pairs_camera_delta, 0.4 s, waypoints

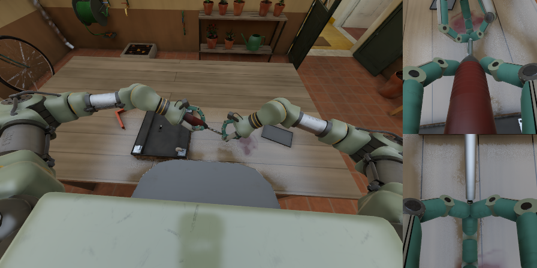R 100 8 615, -64 36 68, 45 -54 71, 0, tips 0 -8 131, 7 4 131, -7 4 130. L -3 -41 554, 82 35 45, 10 69 -72, 25, tips 0 22 145, 15 -12 144, -18 -7 144. Base. Camera 1364, 0 -53 -85

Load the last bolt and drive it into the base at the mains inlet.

R: position x=-3 y=+0 z=+0 rotation rx=+0.0 ry=+0.0 rz=+0.0 thumb thumb_x=+0 thumb_y=+1 thumb_z=-1 index index_x=-2 index_y=-1 index_z=-3 middle middle_x=+1 middle_y=-1 middle_z=-1 | L: position x=+0 y=+0 z=-1 rotation rx=+0.0 ry=-0.1 rz=+0.0 grip=-15 thumb thumb_x=+1 thumb_y=-22 thumb_z=-11 index index_x=-24 index_y=+22 index_z=-20 middle middle_x=+24 middle_y=+11 middle_z=-15
